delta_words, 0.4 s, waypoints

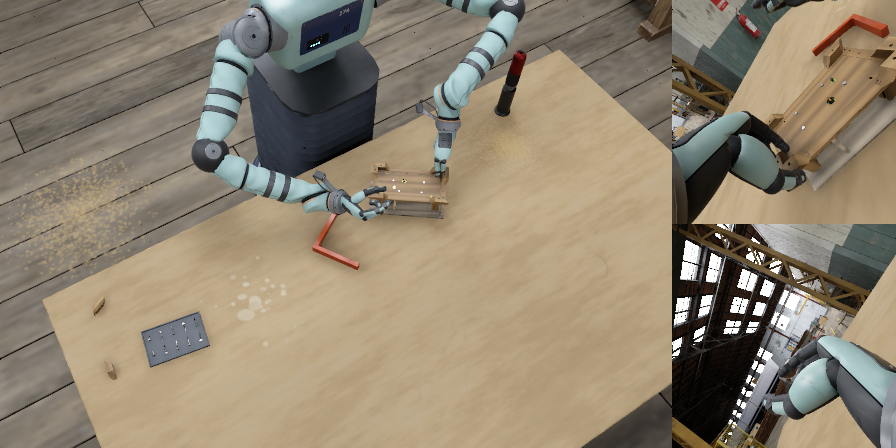R 117 1293 861, 88 -43 23, 23 -4 -97, 16, tips 13 20 104, 13 59 105, 5 36 63. L 273 1400 1025, 1 100 -1, 9 1 100, 16, tips 13 -20 104, 12 -61 106, 6 -37 61. Base. Camera 1492, 0 86 52, 100 0 0

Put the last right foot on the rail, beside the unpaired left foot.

R right 0 open 1t500500500i500500500m499500499 L up 12 away 1 tipaway 0 close 1t500500500i500503500m499500501
